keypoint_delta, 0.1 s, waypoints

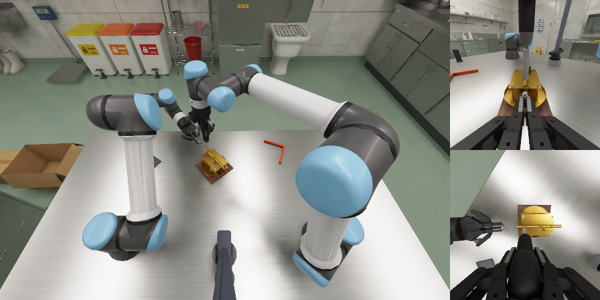R -91 581 547, 1 100 1, 64 0 -77, 35. L -152 746 625, 63 21 -75, -77 0 -64, 3. Camera 856, 0 80 60, 100 0 0

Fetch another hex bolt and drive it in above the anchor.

R501503501505500491493500506 L500499500503501504496501498
